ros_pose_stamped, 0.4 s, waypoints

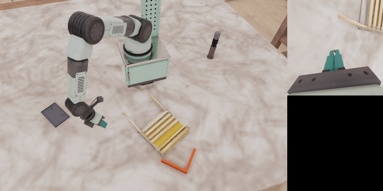R 312 -309 76, -2 39 -92, 72 64 26, 6. Camera 901 -280 1010, -59 19 -78, 30 95 0
pose: {position: {x: 0.3122, y: -0.3092, z: 0.0762}, orientation: {x: -0.383, y: -0.902, z: -0.179, w: 0.086}}
gripper: {position: 0.0061}

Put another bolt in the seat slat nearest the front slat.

pose: {position: {x: 0.4231, y: -0.1920, z: 0.0833}, orientation: {x: -0.459, y: -0.815, z: -0.226, w: 0.274}}
gripper: {position: 0.0035}
